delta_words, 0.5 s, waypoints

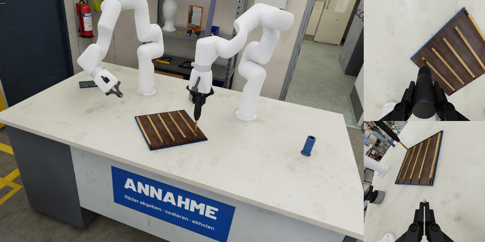R -297 694 1369, 75 58 -30, -65 58 -50, 2. L 126 590 1163, 1 100 -1, -93 1 36, 35. Camera 805, 4 52 85, 100 -7 0

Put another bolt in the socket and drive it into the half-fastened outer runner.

R right 74 down 26 near 77 tipnear 32 ccw 20 tipleft 4 close 2 L right 1 down 4 tipright 1 close 35
